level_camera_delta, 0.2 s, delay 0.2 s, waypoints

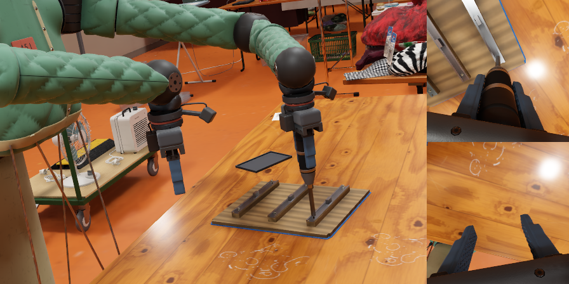R -140 434 1206, 0 100 0, 13 0 -99, 60. L 135 470 1335, 0 100 1, 29 1 -96, 35. Camera 635, -4 29 96, 99 15 0

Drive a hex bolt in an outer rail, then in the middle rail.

R501500500500498500500 L500504500500500501490
